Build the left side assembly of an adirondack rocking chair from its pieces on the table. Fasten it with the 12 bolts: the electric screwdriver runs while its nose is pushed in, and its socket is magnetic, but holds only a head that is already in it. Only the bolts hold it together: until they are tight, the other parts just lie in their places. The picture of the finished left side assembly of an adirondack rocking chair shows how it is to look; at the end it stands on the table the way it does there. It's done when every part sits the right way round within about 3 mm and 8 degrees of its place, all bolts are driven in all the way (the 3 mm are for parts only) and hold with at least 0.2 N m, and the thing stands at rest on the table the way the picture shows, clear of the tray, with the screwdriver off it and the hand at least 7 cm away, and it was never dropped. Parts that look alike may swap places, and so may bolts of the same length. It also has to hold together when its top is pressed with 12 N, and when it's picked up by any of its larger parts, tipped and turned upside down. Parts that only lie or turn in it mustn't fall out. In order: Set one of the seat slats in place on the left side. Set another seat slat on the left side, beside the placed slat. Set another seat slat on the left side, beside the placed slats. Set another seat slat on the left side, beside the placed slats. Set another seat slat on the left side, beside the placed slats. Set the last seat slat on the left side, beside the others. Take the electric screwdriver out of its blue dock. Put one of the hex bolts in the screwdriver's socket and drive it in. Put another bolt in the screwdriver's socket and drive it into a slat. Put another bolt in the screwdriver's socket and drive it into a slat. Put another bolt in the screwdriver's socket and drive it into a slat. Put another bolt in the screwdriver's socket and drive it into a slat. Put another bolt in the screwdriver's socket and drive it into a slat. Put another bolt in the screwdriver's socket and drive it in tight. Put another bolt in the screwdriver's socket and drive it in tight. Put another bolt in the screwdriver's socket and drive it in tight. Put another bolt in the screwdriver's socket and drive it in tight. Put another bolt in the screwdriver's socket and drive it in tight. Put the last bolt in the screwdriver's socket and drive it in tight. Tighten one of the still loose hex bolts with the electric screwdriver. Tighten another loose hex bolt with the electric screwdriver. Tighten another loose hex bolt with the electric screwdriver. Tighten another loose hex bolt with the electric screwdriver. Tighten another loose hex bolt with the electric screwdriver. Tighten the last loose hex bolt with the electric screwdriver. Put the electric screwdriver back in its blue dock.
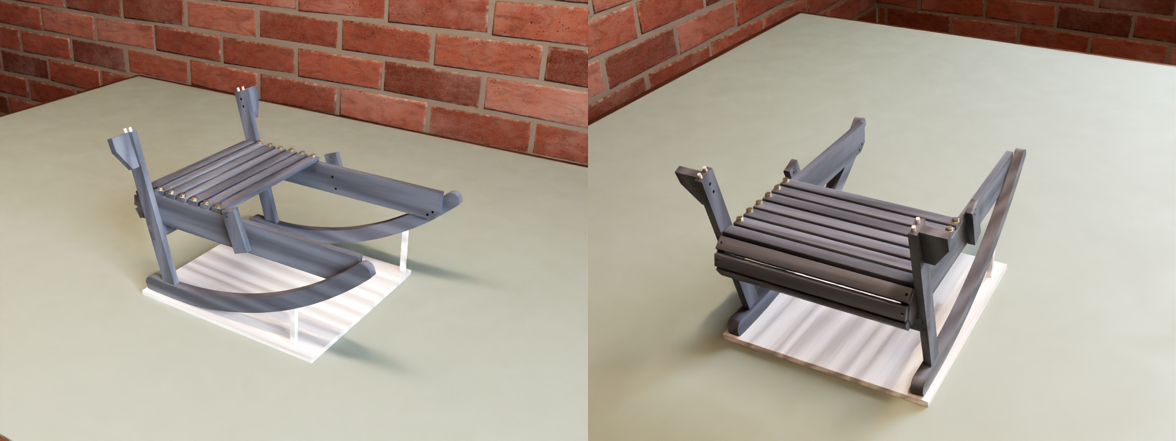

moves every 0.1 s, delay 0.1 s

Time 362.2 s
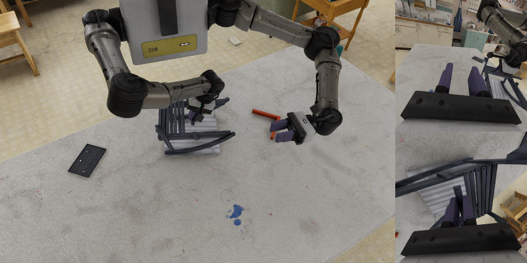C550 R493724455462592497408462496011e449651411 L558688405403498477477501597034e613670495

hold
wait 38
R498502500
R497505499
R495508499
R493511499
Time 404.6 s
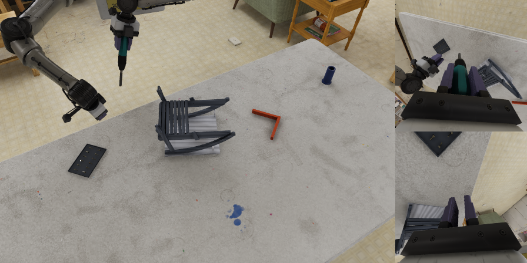C550 R406725461505593537437474573016e345657492 L425679508471593479584535542030e518626531

R531516506512522501500 L500500500500499501500
R523511504509516501500e518511499
R515507502506511501500
R508504500503506501500
hold
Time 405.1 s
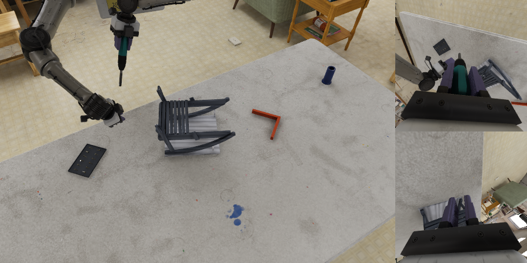C550 R420732464518585549465459584016e354663492 L425679508470593479583536542030e519627530

hold
hold
hold
hold
hold
R500500500
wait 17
R500500500500500500493
R498498498499502500500
R496496496498504501500
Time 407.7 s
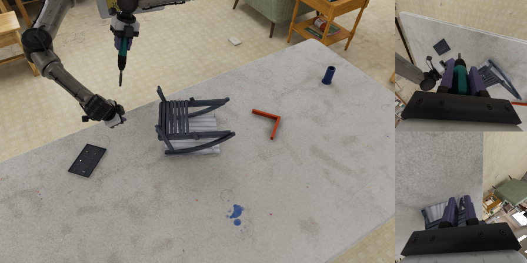C550 R420732464519585549465459584016e353663492 L425679508470593479583536542030e519627530

R490495490495508502500
R483497485491512504500
R476502479488517506500
R471508474485521507500e476487504
R468518472484522507500
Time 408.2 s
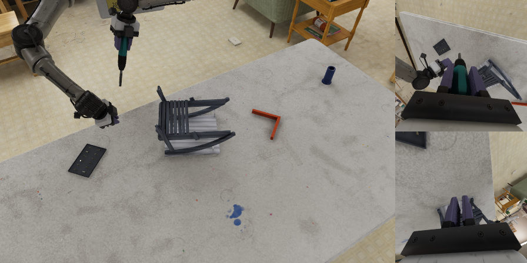C550 R411731455521593530489471595009e343658493 L425679508470593479583536542030e519627530

R469526471485521507500 L501498500500501499500
R473535476487518506500
R478539481489515505500e500512501 L500499500499500500500
R483539486492511504500
R489534490494507503500
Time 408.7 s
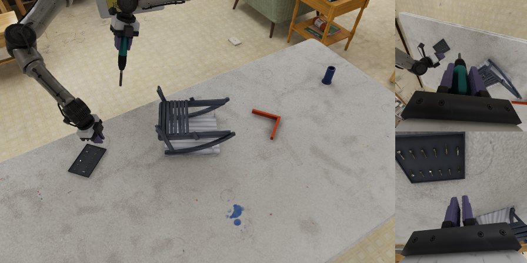C550 R396748442516599500524496597009e340663494 L425679508471593479584536542030e519627531

R494526495496504502500
R498517498
R500508499
R500502499
hold
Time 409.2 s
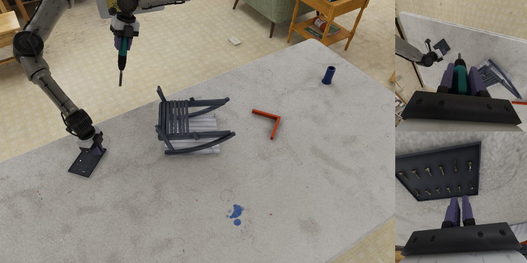C550 R394758440514599495529501596009e342668494 L425679508471593479584536542030e519627531

R500500500500501500500
hold
hold
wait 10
R500502500
R500505500500502500500
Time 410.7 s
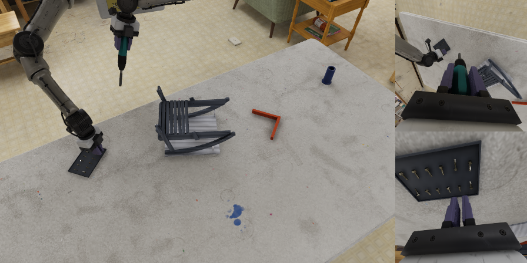C550 R394758440514599495529501596009e342668494 L425679508471593479584536542030e519627531

R500509500500503500500
R500511500500504500500
R500510500500503500500
R500507500500502500500
R500506500
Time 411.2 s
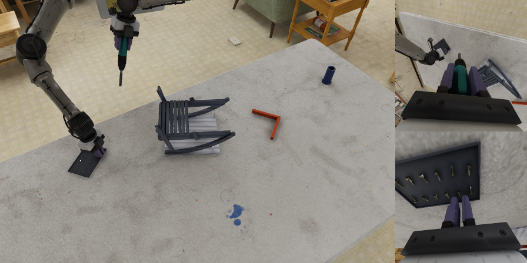C550 R394763441513599494534501594009e344671495 L425679508471593479584536542030e519627531

R500505500
R500504500e503499499
R499502500
hold
hold
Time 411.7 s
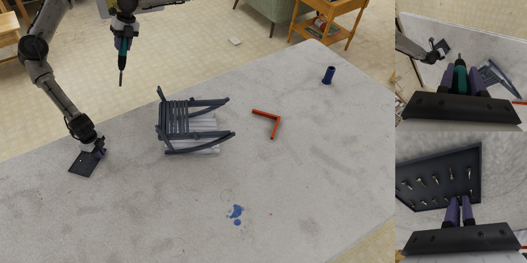C550 R394765441514599494535501594009e345671495 L425679508471593479584536542030e519627531

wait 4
R499502500500500500497
hold
R499501501
R499501501500500501507
R499501500500500501507
R499501499500500500497
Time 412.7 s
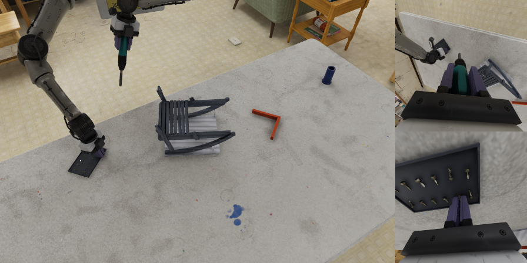C550 R394765441513599495535500594003e345671495 L425679508471593479584536542030e519627531

hold
hold
R500501500500500500497
hold
hold
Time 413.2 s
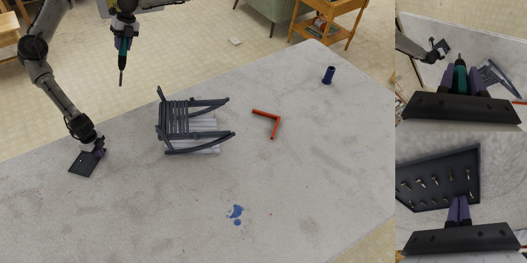C550 R394765441514599495535500594002e344672495 L425679508471593479584536542030e519627531

hold
hold
hold
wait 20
R500499500 L500502499500502500500
R500497500 L499506498499504499500
